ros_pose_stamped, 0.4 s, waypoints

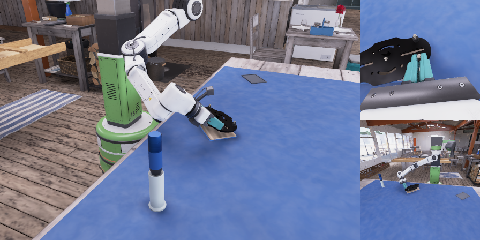R 630 -384 62, 55 57 -62, 72 -70 0, 8. Base. Camera 891 -1287 557, -37 81 -46, 91 42 0
pose: {position: {x: 0.6297, y: -0.3835, z: 0.0616}, orientation: {x: -0.827, y: -0.351, z: -0.404, w: 0.172}}
gripper: {position: 0.0082}
base: {forward: 0.0000, left: 0.0000, turn_left: 0.000}

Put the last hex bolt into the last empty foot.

pose: {position: {x: 0.6296, y: -0.3839, z: 0.0599}, orientation: {x: -0.829, y: -0.351, z: -0.400, w: 0.171}}
gripper: {position: 0.0222}
